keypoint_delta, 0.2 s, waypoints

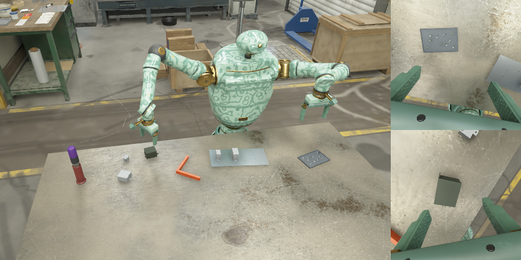R -239 979 1246, -5 99 13, -76 -13 64, 84. L 589 811 1216, 0 100 0, -98 0 -20, 110. Base. Camera 1090, 1 59 80, 100 -1 0

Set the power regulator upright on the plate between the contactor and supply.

R494499512497497473518509496 L500499500 B500500500
